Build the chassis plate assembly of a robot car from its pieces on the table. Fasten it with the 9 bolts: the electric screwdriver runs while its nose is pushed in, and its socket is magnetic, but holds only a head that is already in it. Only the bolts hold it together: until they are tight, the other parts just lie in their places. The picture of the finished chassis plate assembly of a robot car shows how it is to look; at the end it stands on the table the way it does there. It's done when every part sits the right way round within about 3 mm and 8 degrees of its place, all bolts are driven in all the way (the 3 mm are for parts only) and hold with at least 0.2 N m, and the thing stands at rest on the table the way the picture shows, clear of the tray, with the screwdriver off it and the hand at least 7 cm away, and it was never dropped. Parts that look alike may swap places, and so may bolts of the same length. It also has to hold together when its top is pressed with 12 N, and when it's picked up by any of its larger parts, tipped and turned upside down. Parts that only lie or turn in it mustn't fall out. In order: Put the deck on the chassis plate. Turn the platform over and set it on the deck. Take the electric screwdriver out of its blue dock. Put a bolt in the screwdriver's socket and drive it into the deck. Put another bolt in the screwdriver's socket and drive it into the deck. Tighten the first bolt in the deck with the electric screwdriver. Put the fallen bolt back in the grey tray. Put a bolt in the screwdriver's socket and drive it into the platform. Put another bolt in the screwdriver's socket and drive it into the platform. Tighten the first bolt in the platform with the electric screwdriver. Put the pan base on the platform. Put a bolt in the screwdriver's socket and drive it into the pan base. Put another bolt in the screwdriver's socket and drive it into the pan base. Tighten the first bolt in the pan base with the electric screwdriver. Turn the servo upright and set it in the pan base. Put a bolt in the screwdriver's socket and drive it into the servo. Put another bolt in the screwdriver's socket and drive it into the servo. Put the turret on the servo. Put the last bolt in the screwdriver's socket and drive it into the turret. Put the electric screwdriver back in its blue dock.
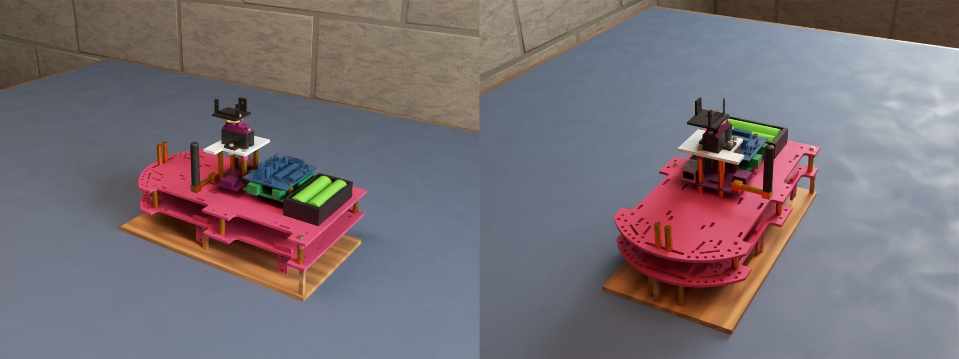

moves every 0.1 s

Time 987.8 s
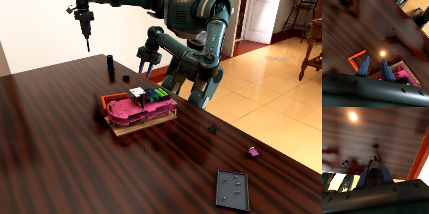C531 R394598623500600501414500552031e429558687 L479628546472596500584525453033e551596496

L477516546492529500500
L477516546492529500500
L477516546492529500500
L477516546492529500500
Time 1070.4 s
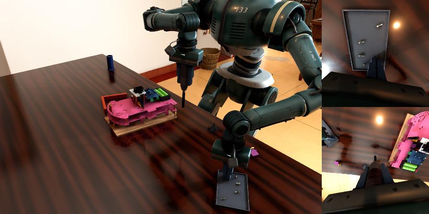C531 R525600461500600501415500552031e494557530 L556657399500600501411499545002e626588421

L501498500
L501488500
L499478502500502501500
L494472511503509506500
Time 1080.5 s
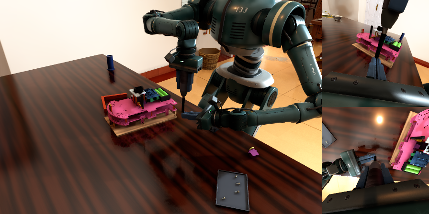C531 R525606461501600501415500552031e494561530 L524635461417523551553500585001e643612442

hold
R501504500
R501504500
R501504500
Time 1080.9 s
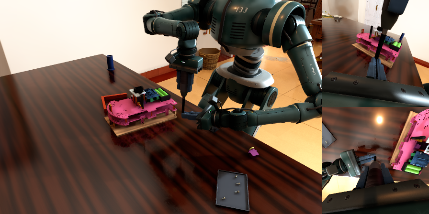C531 R525607461500600501415500552031e494561530 L524635461417523551553500585002e643612442

hold
hold
hold
hold
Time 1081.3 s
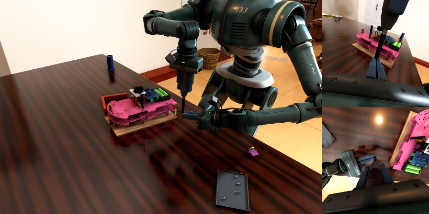C531 R525607461500600501415499552031e494561530 L524635461417523551553500585002e643612442

hold
Re498494501
Le500502502
hold
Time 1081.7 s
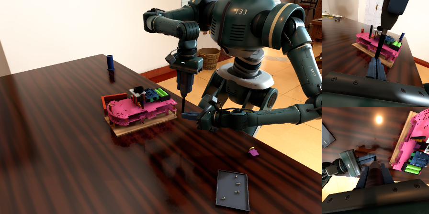C531 R525607461500600501415499552031e494558530 L524635461417523551553500585002e644613441

hold
R501503500
R501499499
R501499500
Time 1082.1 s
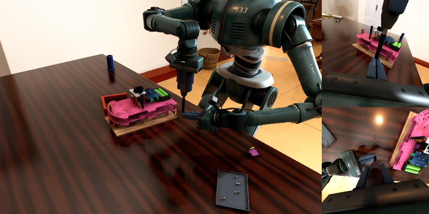C531 R525606461500600501415499552031e494557530 L524634461417523551553500585002e643612442

L500499501500500501500
hold
hold
L500499500
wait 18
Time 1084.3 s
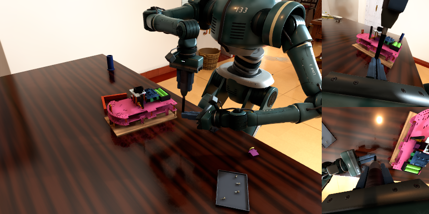C531 R525606461500600501415499552031e494557530 L524634461417523551553501585002e643612442

hold
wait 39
R500501500 L500499500501500500514
R500500500 L500499500501500500508
R501499500
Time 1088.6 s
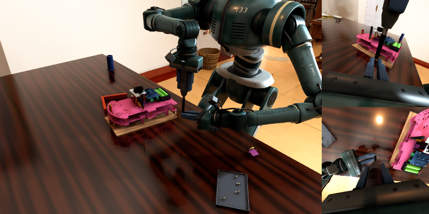C531 R525606461500600501415500552031e494557530 L524634461417522551553500585009e643612442

R501498500
R501495500
R500490500
R495482503 L505500498
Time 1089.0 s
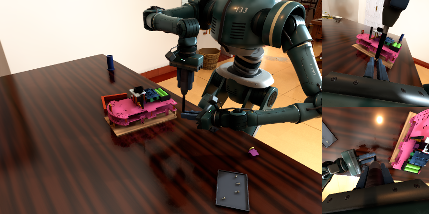C531 R525604461500600501415500552031e494556530 L524634461417522551553500585009e643612442

R488472509 L513498492
R478466517 L518498486504498494500
R468466523 L518501480511495484500
R462473527e480482532 L516504477517492477500
